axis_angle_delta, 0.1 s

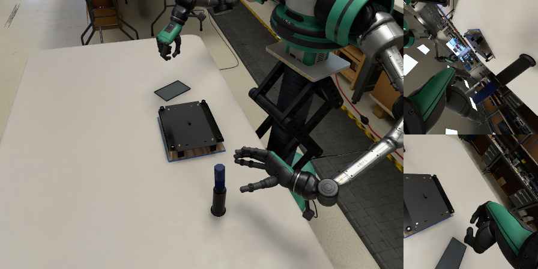R 451 -249 225, 0 -1 -100, 95 33 0, 3, tips 18 34 106, 18 60 108, 6 43 74, -10 40 66, -22 40 60. L 514 344 183, 89 -45 -8, 45 88 13, 96, tips 15 12 123, 21 -106 124, 4 -106 125, -12 -107 122, -27 -101 104. Base. Camera 865 750 819, -36 -64 -68, -88 48 1

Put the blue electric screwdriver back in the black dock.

done
